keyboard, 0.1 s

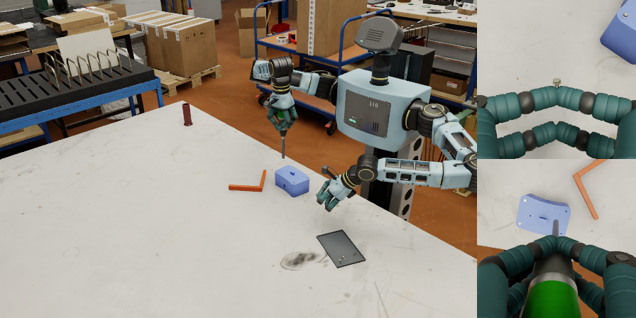R 119 667 1347, 2 100 1, -75 1 66, 0, tips 20 -5 125, 19 5 126, -19 11 129, -19 -15 130. L 228 856 1140, -56 77 31, 40 -8 91, 0, tips 19 5 108, 19 -5 108, -19 -6 109, -19 5 109. Base. Camera 929, -3 51 86, 100 6 0

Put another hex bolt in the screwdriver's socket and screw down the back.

R> r1 s1 L> r3 w5 i1 e2 j2
